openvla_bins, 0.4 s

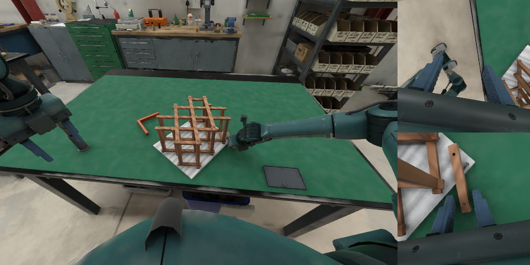R 167 56 706, -11 27 96, 98 -14 15, 28. L -346 35 372, -1 70 71, 51 -61 61, 62. Base. Head -9 45. Camera 560, 0 -71 -71

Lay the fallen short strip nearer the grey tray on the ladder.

128 129 130 128 128 128 65 128 128 128 128 128 128 144 128 128 128 128 128
